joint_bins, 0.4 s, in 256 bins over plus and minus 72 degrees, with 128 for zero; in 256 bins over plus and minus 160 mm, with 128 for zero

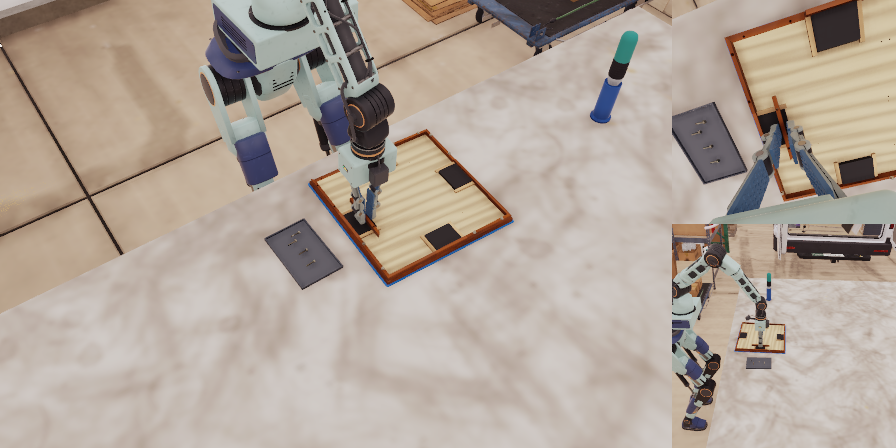R joints 28 45 21 106 -27 34 13, 501 -99 39, 0 0 -100, 7 100 0, 13. Torso joints 344. Base. Camera 1214 -636 1099, -53 34 -78, 56 83 -1

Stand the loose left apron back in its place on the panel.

128 128 128 128 128 128 128 0 128 128 128 128
